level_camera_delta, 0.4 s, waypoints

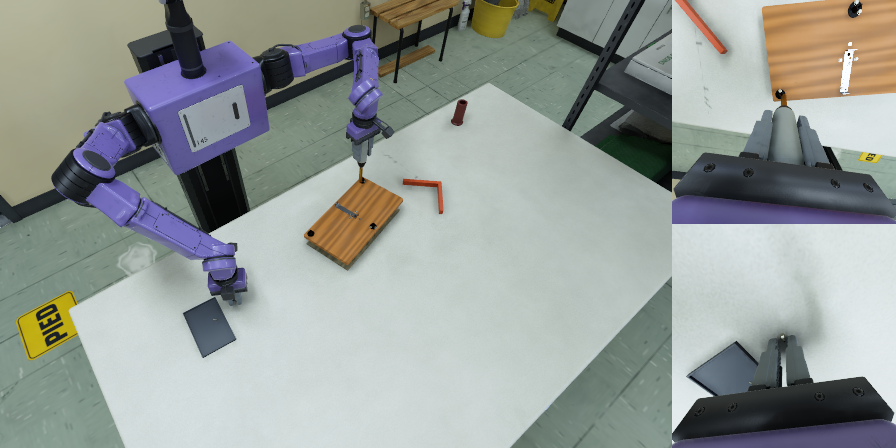R -281 1076 555, 0 100 -1, 99 0 14, 12. L 86 908 972, 1 100 -1, -79 0 -61, 32. Base. Camera 1088, 0 79 61, 100 0 0

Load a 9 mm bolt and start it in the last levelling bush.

R502501500500500500497 L500490500500495501468 B500500500
